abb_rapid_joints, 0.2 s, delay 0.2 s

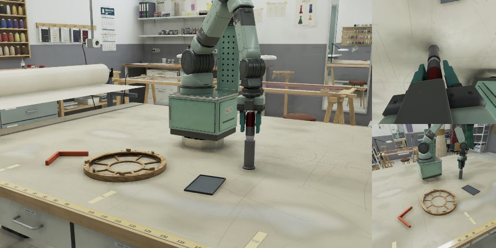R joints -65 35 -6 122 9 23 39, 203 316 152, 0 0 -100, 21 -98 0, 46. Camera 1460 827 465, -83 -52 -22, -53 85 0
MoveAbsJ [-64.9,35.0,-6.2,122.3,9.1,22.8,39.4], vmax, fine, tool0;
g_MoveTo 45.5;

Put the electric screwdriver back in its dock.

MoveAbsJ [-65.2,33.5,-6.6,122.3,8.8,24.2,39.7], vmax, fine, tool0;
g_MoveTo 49.8;
